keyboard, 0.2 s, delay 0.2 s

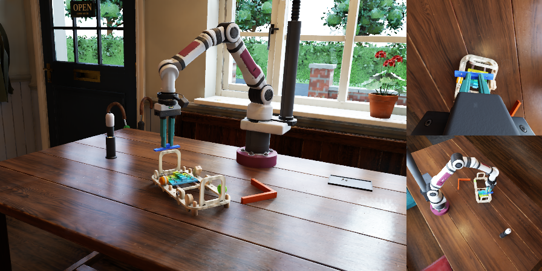R -113 326 1170, -1 100 1, 78 0 62, 17. Camera 471, 1 24 97, 100 -3 0

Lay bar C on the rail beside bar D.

> d27 f23 s28 e3 x10
